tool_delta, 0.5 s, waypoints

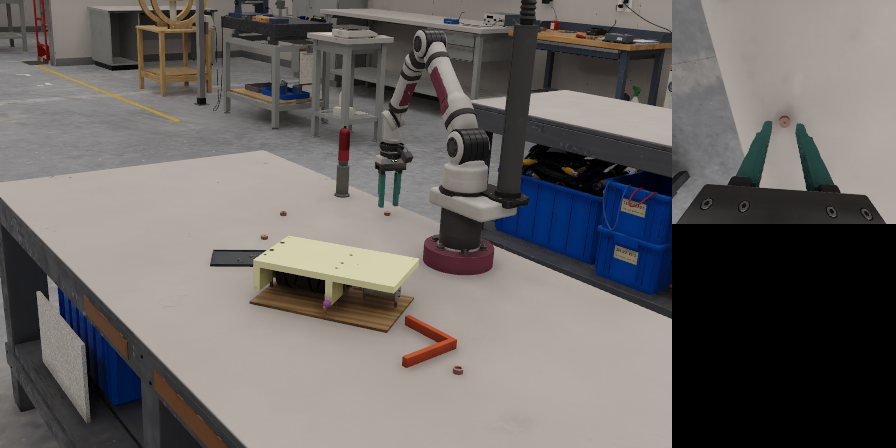R 174 662 2157, 0 100 0, -92 0 -39, 34. Camera 699, 1 32 95, 100 -4 0

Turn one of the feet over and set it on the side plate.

R503501523500480500500
